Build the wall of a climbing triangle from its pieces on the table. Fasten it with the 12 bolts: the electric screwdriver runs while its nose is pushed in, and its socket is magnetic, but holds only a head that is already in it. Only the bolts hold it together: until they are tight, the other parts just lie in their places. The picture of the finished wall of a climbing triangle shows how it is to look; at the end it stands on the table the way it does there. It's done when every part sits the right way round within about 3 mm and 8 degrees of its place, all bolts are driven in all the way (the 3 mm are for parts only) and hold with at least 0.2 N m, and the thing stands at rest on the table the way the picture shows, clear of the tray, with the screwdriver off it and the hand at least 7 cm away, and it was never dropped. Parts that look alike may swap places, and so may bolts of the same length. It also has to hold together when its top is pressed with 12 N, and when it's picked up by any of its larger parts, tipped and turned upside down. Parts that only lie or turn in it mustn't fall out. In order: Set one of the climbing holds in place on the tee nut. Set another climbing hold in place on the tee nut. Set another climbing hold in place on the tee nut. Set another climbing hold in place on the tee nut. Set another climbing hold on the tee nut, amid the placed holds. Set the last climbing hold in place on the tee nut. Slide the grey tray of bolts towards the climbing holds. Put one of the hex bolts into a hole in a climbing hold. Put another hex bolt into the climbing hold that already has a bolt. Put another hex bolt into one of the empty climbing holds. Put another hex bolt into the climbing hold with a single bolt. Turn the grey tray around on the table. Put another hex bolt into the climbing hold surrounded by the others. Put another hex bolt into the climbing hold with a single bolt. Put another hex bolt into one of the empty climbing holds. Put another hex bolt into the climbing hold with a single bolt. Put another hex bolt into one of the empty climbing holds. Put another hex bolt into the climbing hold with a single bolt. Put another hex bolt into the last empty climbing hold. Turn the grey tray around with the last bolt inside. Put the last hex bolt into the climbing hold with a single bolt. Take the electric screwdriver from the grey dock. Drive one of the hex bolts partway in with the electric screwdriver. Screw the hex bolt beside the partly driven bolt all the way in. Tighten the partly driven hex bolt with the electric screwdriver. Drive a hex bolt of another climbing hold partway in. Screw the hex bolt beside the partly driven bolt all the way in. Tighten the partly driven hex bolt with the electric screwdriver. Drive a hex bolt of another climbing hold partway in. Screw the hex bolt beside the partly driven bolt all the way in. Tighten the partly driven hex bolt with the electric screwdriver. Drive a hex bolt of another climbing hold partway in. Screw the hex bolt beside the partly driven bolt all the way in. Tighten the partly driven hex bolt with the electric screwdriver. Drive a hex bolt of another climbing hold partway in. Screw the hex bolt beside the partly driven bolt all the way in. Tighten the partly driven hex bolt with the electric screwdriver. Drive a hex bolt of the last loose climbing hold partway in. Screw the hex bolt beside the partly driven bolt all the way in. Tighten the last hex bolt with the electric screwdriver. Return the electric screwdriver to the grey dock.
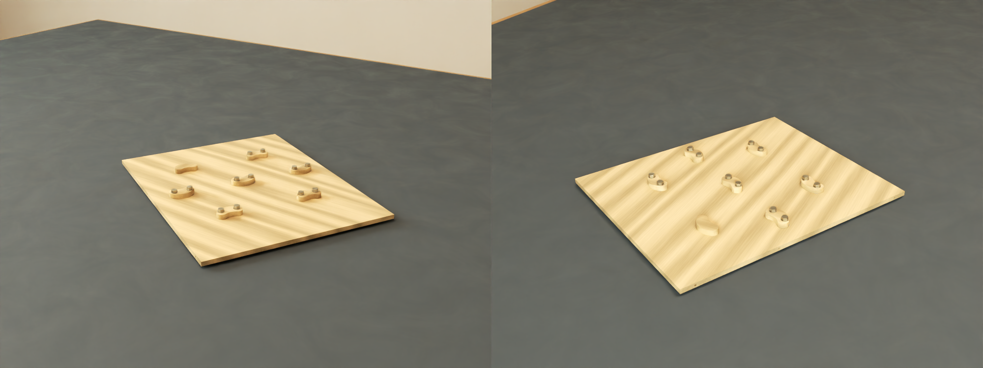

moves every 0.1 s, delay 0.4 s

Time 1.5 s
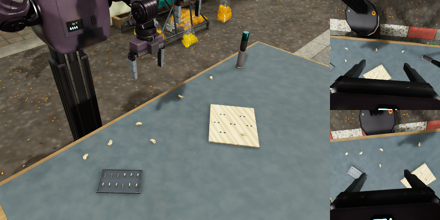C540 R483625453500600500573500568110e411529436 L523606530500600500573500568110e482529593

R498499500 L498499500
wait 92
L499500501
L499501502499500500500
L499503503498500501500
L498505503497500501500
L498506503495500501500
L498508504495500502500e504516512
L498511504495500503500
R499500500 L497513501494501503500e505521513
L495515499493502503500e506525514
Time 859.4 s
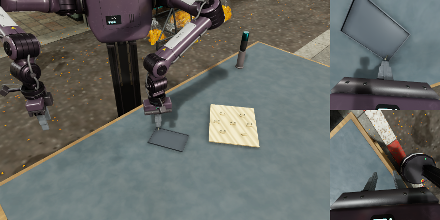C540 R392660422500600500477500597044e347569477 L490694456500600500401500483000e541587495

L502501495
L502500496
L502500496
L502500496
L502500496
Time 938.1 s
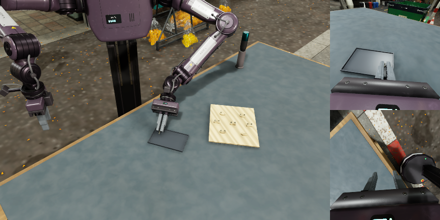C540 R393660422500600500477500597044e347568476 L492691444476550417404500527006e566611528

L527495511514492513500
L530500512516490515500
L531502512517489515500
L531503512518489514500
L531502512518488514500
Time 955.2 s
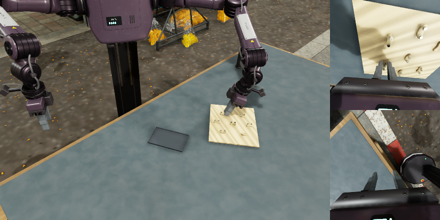C540 R393660422500600500477500597044e347570477 L567692473466594502488498401013e574592537

L457489486494520494500
L452495482493523494500e492494476
Re502500498 L451496480493525494500
L451497481494525493500e486495466
Re502504499 L453497483495525493500
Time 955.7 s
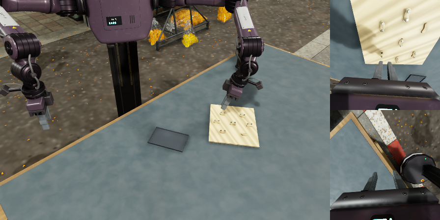C540 R393660422500600500477500597044e347570477 L559681470470596501475494403013e575588539

L453496483495525493500e479491463
L453498485496525493500
L453493482496525493500
L455496484498525494500
L459496485499523494500
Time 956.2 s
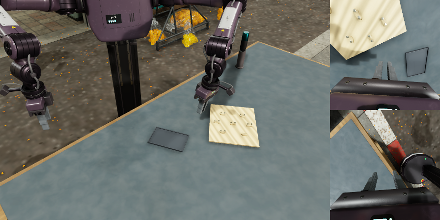C540 R393660422500600500477500597044e347569477 L533678459484599501433490426013e569586525

L466497488499518495500
L478498492499512497500
L489499496499507499500
hold
hold
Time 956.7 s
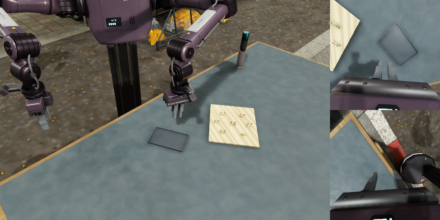C540 R392660422500600500477500597044e347571477 L506677449498600501405498469013e550581502

hold
hold
hold
hold
hold
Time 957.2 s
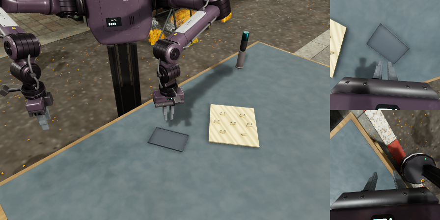C540 R392660422500600500477500597044e347571477 L501677447500600500403500477013e547581500

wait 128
B500500501
B500500507
B500501516
B500502526
B500502535
B500502543
B500503551
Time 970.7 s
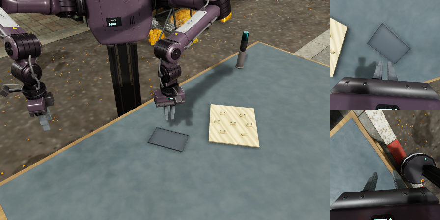C540 R394660421500600500475500597044e347571476 L503677448500600500403500476013e548581500

B500504558
B500504564
B500504569
B500504574
B500504577
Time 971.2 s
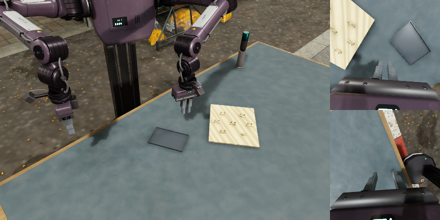C540 R419660415500600500460500592044e362571464 L522677459500600500408500460013e557581516

B500505579
B500505580
B500505580
B500504579
L499499501 B500504576
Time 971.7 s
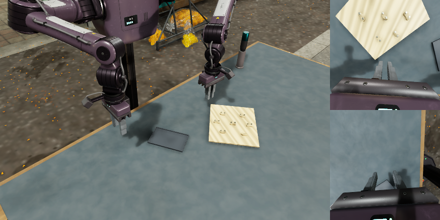C540 R468660416500600500434500575044e402571444 L553677489500600500425500434013e569581557

B500504572
B500504567
B500504561
B500504555
B500503548
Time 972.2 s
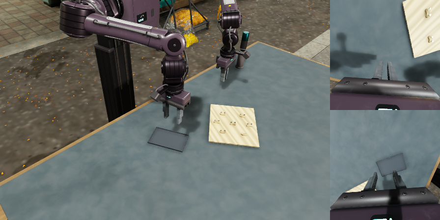C540 R513660430500600500415500553044e441571437 L572677525500600500447500415013e567581595

B500502539
B500502530
B500501522
B500500513
hold
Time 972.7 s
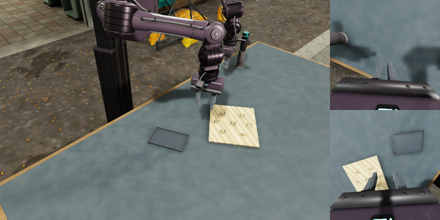C540 R538660446500600500407500536044e465571439 L579677551500600500464500407013e562581616

hold
hold
hold
hold
hold
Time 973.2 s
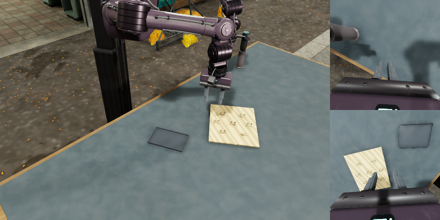C540 R545660452500600500405500530044e474571441 L579677558500600500469500405013e558581624

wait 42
L499498502500500499540
L498494506499500498540
L497489511498500495540
L496480520497499491540
L495472528496499487535
L499466533495499484500
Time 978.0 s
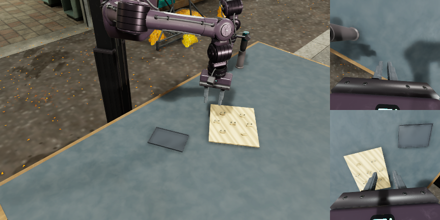C540 R545660451500600500405500531044e474571441 L579676558500600500469500405013e558581624

L507463534495499482500
L518461532495498482500
L527461528495498482500
L532464523495499484500
L533471517496499486500e483499522
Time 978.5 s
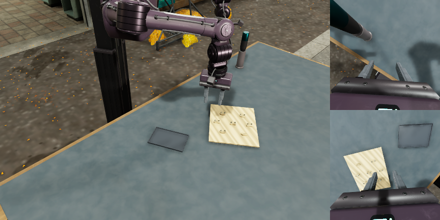C540 R545660452500600500405500531044e474571441 L579662572524597493471500404064e550574649

L530485510497499490500
L524498504498500493500
L516506501
L508509500
L502505500
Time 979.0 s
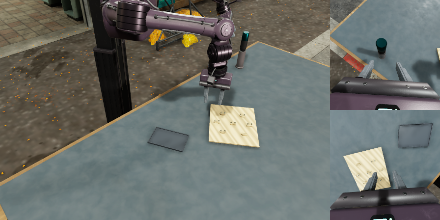C540 R545660452500600500405500531044e474571441 L593645584550585486473500404064e540573664

L500501500
hold
hold
hold
hold
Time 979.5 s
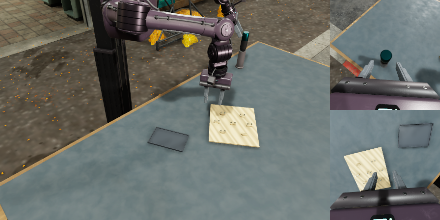C540 R545660452500600500405500531044e474571441 L601647584555582484473500404064e540575665

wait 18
L500501500
L502505499
L506512498
L511518496
L513521495500499499500
L513521496
L511519497500500500500
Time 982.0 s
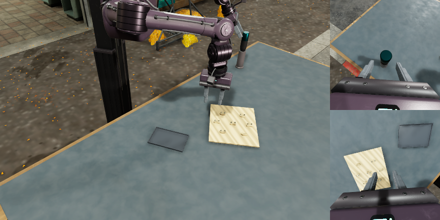C540 R545660452500600500405500531044e474571441 L601648584555582484473500404064e541576664

L509515498
L506510499
L503504500e503499496
hold
hold
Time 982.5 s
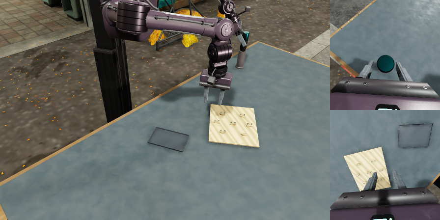C540 R545660452500600500405500531044e474571441 L609659582555582485474500404064e545579659

hold
L499499500500500500460
L499499500500500500460
L499499500500500500460
hold
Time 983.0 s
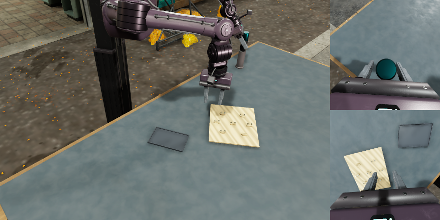C540 R545660452500600500405500531044e474570441 L610662581555582485473500404064e546580658

L499499501500500500460
L499500500499500500465
hold
hold
hold
hold
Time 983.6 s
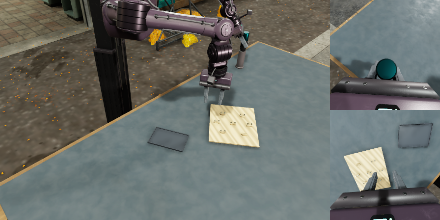C540 R545660452500600500405500531044e474570441 L611662581555582485473500404035e546580658

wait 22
L499497500
L499491500
L499482500
L499471501
L499465502
L499464502
L499465501
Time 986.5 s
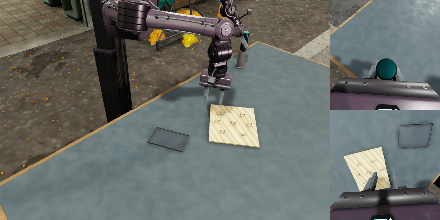C540 R545660452500600500405500531044e474570441 L611661581555582485473500404035e546580658

L499464500e498485497
L499467500
L499474501
L499484502
L500492501
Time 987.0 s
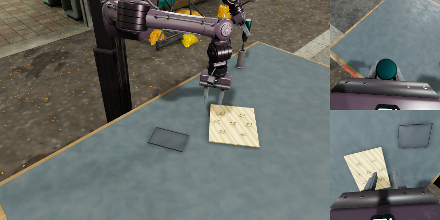C540 R545660452500600500405500531044e474570441 L610644582555582484473499404035e544574660

hold
hold
hold
L498499501
hold
